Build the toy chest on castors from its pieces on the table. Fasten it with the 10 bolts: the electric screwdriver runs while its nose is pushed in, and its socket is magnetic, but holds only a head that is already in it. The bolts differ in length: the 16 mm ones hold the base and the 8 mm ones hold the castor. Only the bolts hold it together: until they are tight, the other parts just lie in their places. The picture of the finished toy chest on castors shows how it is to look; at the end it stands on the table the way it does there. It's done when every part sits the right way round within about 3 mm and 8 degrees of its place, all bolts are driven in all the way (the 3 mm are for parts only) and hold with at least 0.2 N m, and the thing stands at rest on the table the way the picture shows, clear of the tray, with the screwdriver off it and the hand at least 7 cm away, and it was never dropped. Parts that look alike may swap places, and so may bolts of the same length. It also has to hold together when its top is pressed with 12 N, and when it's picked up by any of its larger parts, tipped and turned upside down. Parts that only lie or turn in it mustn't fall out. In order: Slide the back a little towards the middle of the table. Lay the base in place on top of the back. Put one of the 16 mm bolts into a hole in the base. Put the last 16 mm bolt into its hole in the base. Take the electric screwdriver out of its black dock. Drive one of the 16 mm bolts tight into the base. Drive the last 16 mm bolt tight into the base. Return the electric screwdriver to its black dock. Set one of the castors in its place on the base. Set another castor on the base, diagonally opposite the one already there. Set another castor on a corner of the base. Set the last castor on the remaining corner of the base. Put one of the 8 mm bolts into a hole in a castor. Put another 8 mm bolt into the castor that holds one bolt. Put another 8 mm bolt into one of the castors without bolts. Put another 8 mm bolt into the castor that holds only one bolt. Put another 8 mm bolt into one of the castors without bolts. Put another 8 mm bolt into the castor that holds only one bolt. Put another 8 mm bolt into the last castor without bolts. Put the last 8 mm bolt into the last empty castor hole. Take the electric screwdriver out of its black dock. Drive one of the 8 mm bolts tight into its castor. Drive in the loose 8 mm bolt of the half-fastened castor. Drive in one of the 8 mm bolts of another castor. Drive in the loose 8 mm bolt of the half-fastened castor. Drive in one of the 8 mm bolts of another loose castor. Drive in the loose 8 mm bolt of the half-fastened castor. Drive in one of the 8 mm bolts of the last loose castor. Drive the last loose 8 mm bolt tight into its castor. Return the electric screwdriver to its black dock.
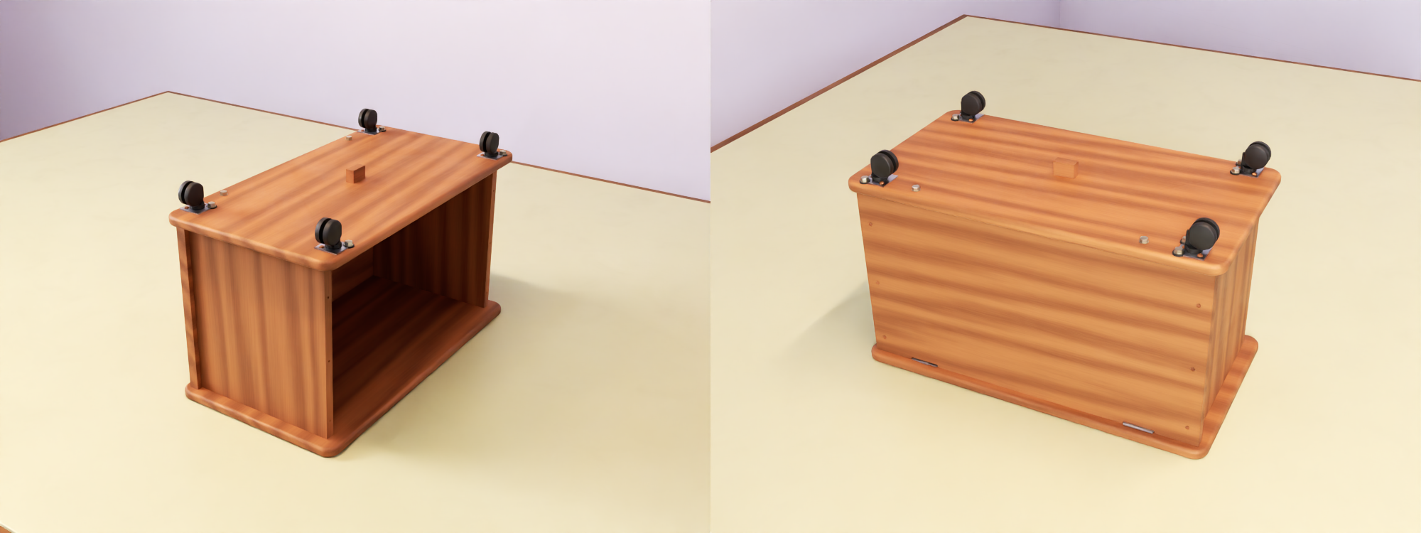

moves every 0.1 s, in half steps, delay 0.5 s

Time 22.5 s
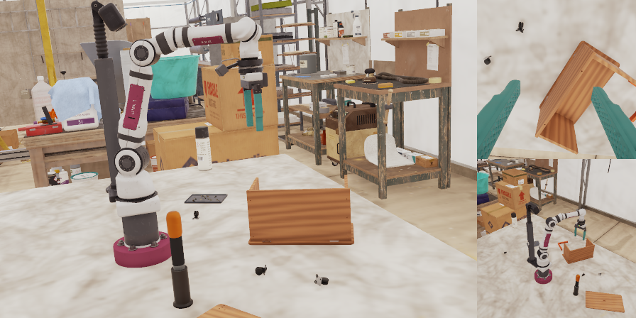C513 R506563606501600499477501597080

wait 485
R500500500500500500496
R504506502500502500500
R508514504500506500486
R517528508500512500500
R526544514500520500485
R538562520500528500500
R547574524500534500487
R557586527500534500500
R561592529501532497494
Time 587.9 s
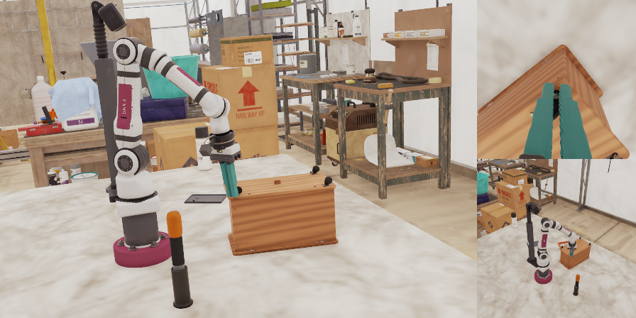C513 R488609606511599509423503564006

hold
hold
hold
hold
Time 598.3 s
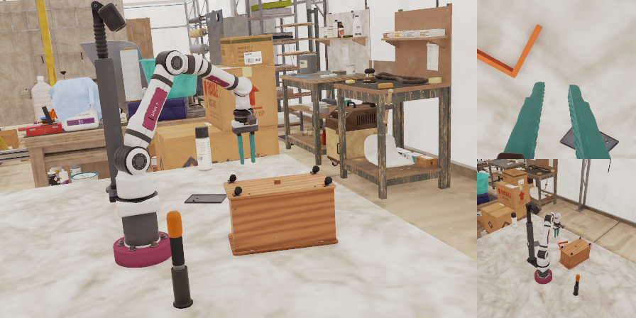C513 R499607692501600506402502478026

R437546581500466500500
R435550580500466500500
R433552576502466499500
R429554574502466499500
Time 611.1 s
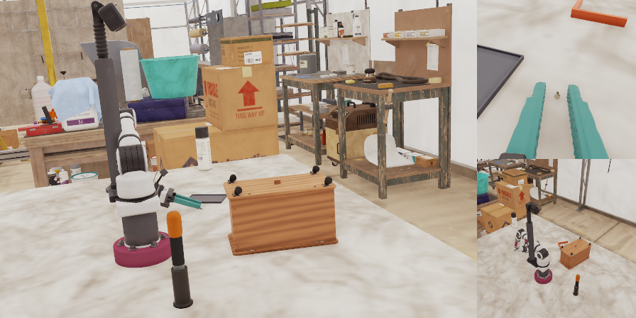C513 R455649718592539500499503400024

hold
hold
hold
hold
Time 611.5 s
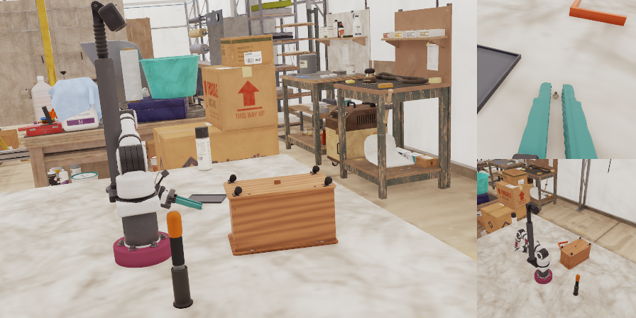C513 R457650717592539500499502400012

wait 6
R499500498
hold
R500500500500502500497
hold
R500500500500500500500
R500500500500498500492
hold
hold
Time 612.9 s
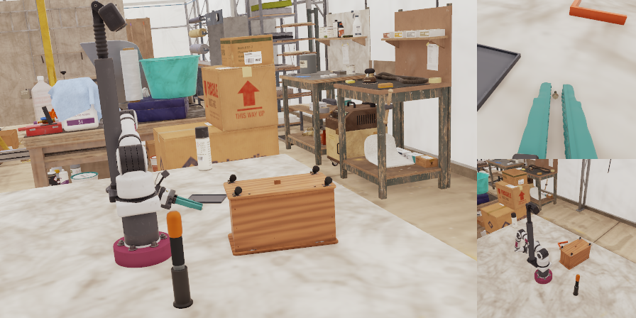C513 R457650717592539500499503400012

hold
hold
hold
hold
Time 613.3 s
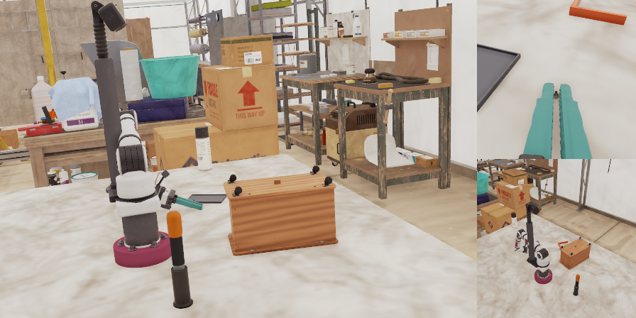C513 R457650717592539499498502400006

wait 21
R500498500
R500494500
R501488497500502500500
R504480495503506501500
R509468489506510501500
R519456478510518501500
R528444467516528502500
R541436453523538502500
R549430443528546503500
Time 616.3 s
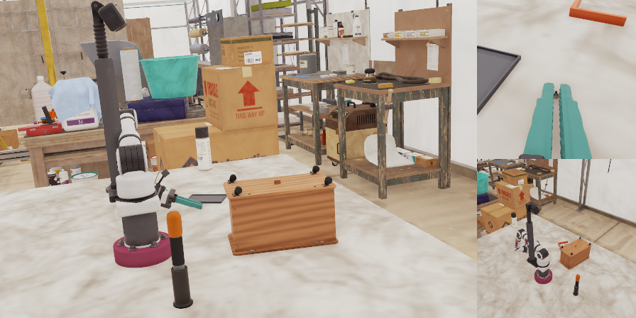C513 R457649717592539499498503400006

R552428438531552503500
R553430435533558502500
R555434434533560499500
R556436433532560498500
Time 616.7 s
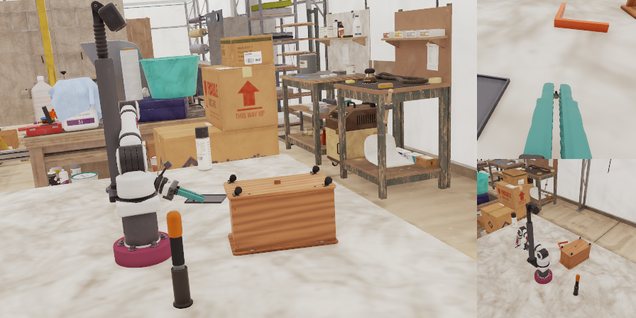C513 R460641713591541491486510401006

R556442433531558496500
R556448436533558495500
R557452438532558493500
R557454438532560493500
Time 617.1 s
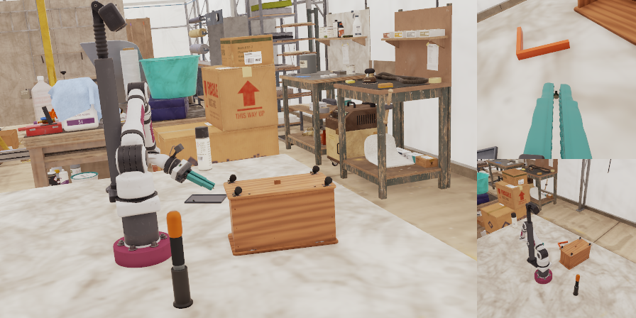C513 R471626700583548471453529417006

R559458436530560492500
R559462436530560492500
R557466438531560489500
R555470439531560489500
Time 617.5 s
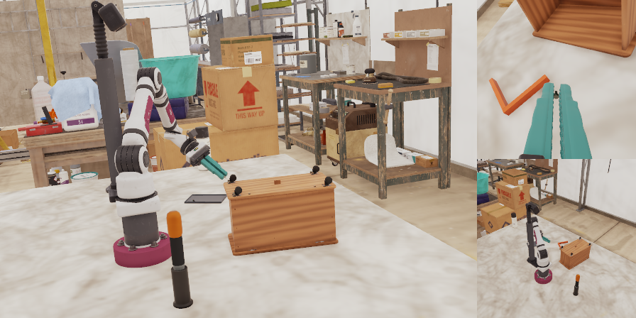C513 R480616688569556454428544446006

R558476439528558488500
R560478438528558488500
R560480438527560487500
R558482439526560485500
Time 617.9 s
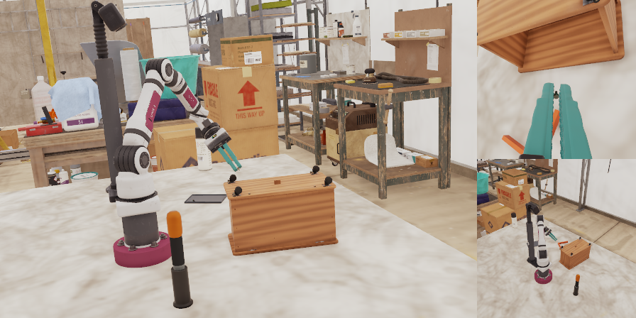C513 R494606674546567442417555497006

R559486441526560485500
R561490444528558484500
R563494443528558484500
R563494443525558483500
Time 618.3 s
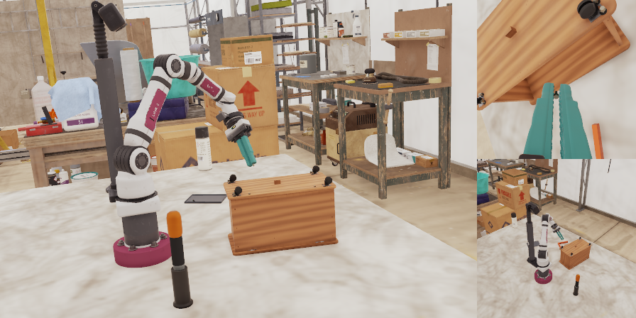C513 R505601661527577443430556543006

R565496442525560483500
R566498441525560480500
R566500441525558480500
R566500441523558480500
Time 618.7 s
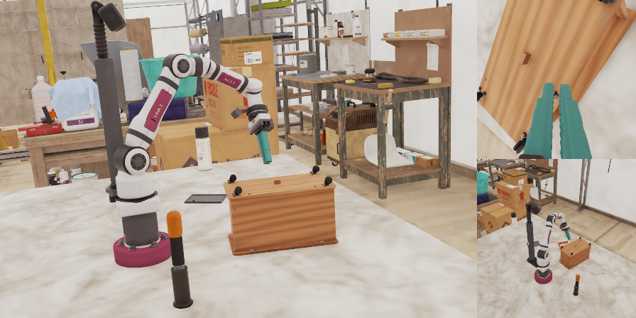C513 R517598649511586451461549578006

R567502443523558480500
R565504446523554480500
R560510453519546482500
R549514462514538486500
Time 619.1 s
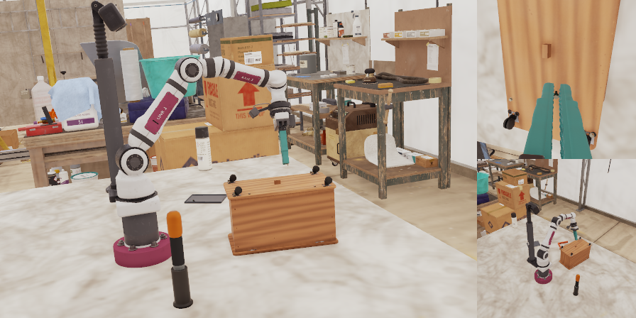C513 R530597637503594465504535594006

R537518473512526489500
R522520483507516493500
R510518491504508495500
R503512498
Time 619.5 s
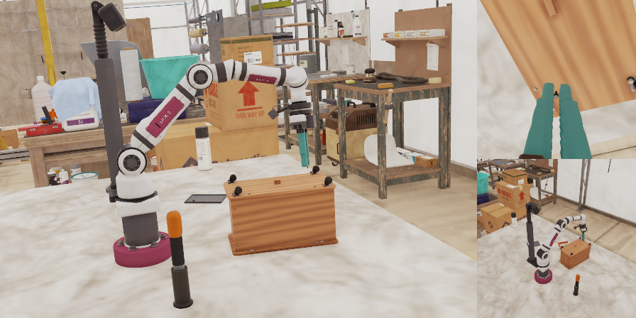C513 R544597626504598480545516588006

R501506502
hold
hold
hold
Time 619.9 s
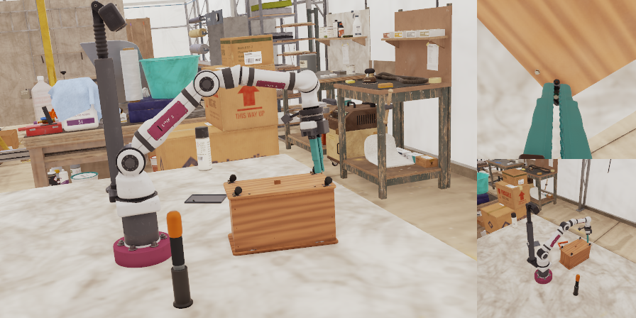C513 R551601619508599487563505578006

hold
hold
hold
hold
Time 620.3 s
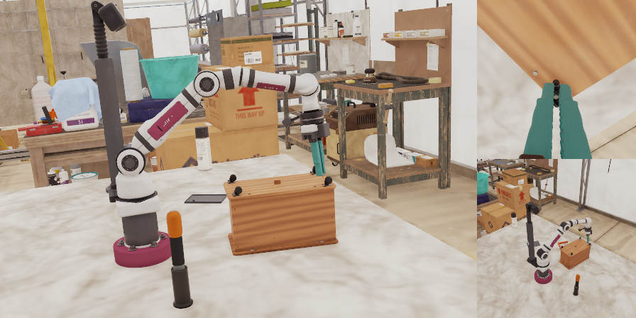C513 R552602619509599488564503577006

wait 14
R500502500
R500504500
R499508498
R499510498
R499512498503500501500
R500516500
R500516500
R500512500
R500508500
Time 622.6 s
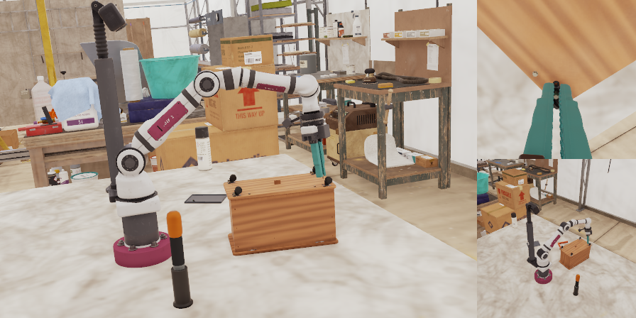C513 R552604619509599488564503577006

R500506500
R499506498
R499506498
R500504500
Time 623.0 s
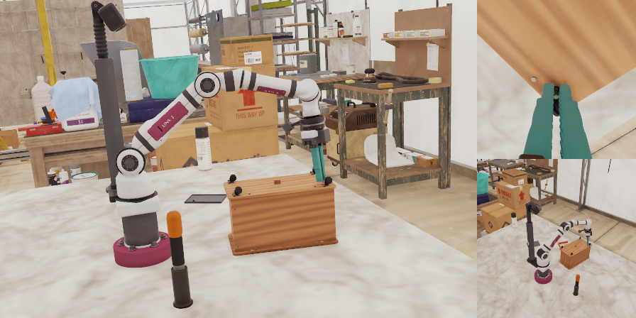C513 R552607619509599489564503577006

hold
hold
hold
hold
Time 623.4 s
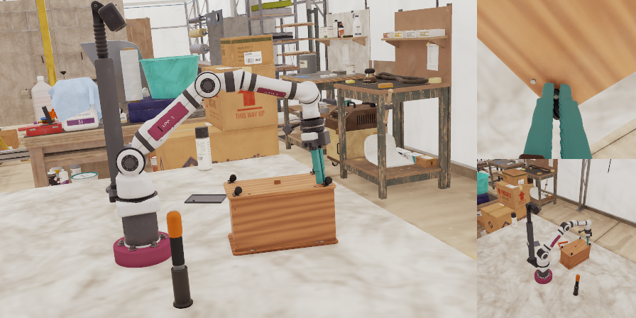C513 R552608619509599489564503577006

hold
hold
hold
hold
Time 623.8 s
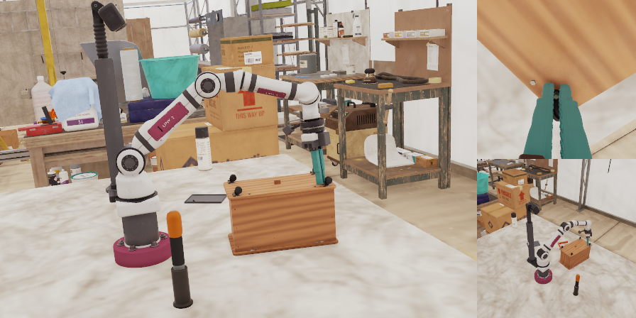C513 R552608619509599489564503577006

R500502500
hold
R500502500
R500502500
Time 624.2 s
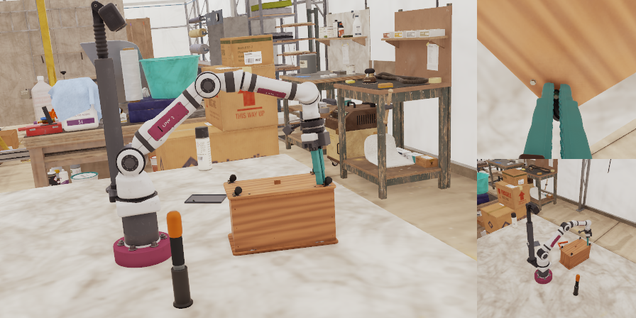C513 R552608619509599489564503577006

hold
hold
hold
hold
hold
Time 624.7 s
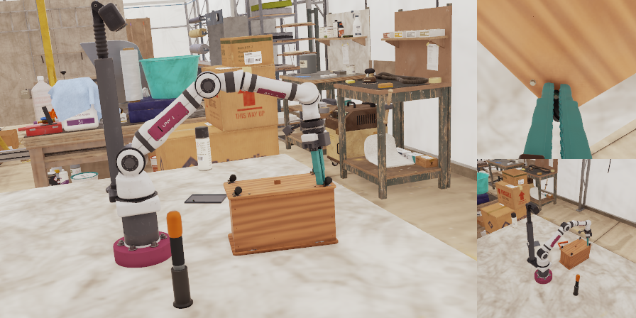C513 R552609619509599489564503577006

hold
hold
hold
R498502501500500500515
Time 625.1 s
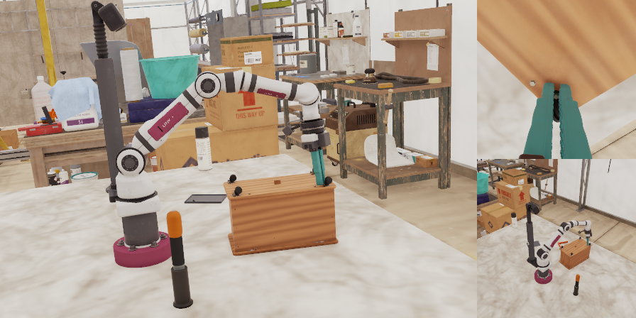C513 R552609619509599489564503577006

R498502501500500500509
hold
R500502500
hold
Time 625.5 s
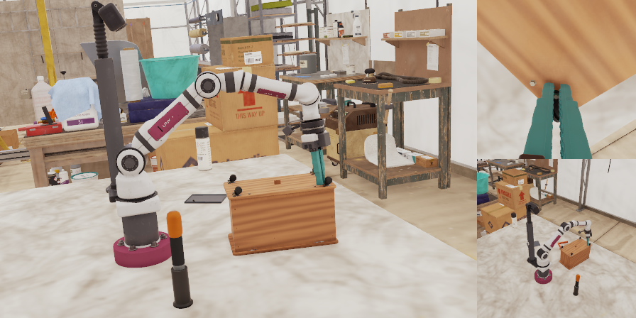C513 R552609619509599489564503577006

hold
hold
hold
hold
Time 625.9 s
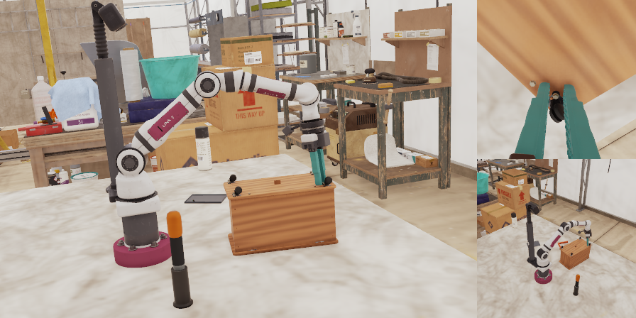C513 R551609619509599489564502577015

hold
hold
hold
hold
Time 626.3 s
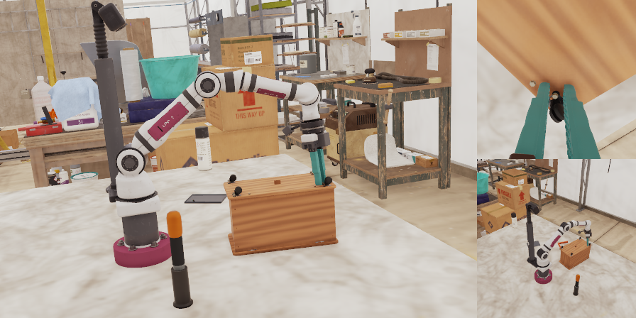C513 R551609619509599489564503577015

hold
hold
hold
hold
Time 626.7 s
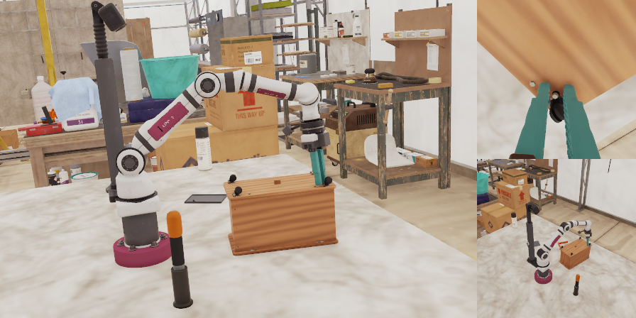C513 R551609619509599489564503577015

hold
hold
hold
hold
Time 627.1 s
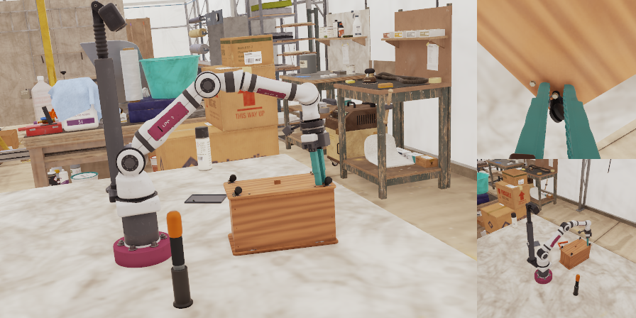C513 R551609619509599489564503577015

hold
hold
hold
hold
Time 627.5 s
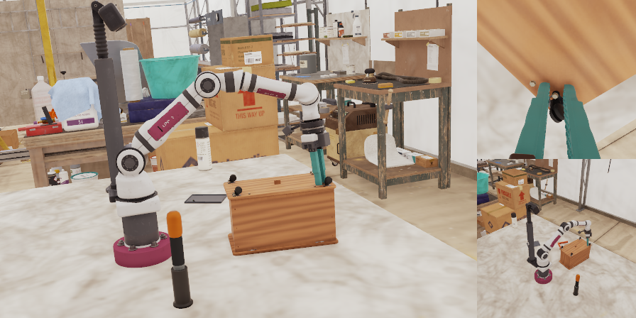C513 R551609619509599489564503577015

hold
hold
hold
hold
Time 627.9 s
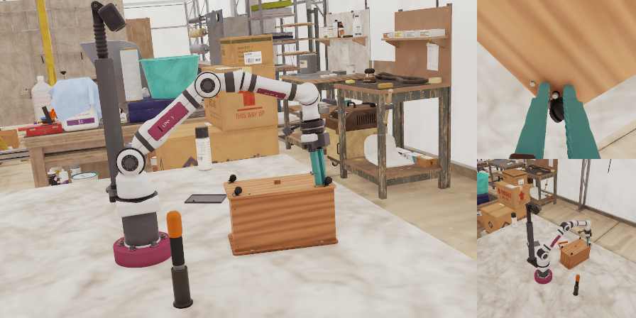C513 R551609619509599489564503577015

hold
hold
hold
hold
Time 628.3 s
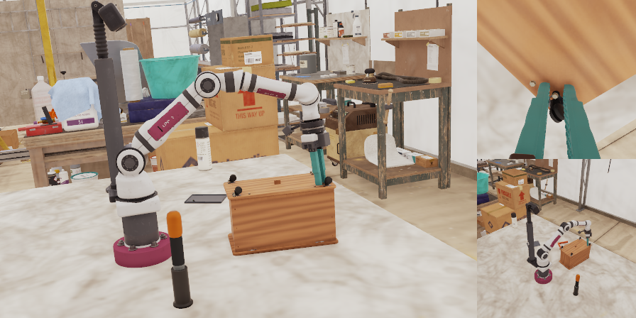C513 R551609619509599489564503577015

hold
hold
hold
hold
